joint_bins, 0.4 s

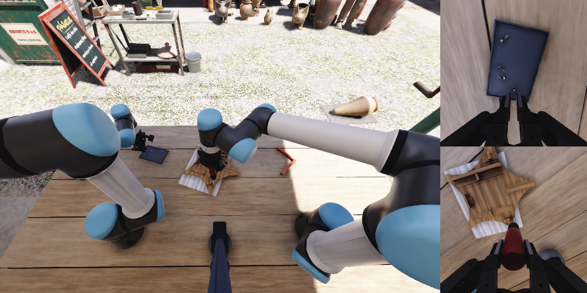R joints 49 2 109 110 90 84, 273 28 211, -2 0 -100, -57 -82 1, 34. L joints -21 4 133 137 90 64, 480 434 61, 0 0 -100, -99 10 0, 10. Camera -87 -1 855, 59 0 -81, -1 -100 0

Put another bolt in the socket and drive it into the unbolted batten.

128 128 128 128 128 128 0 128 135 132 138 128 128 30
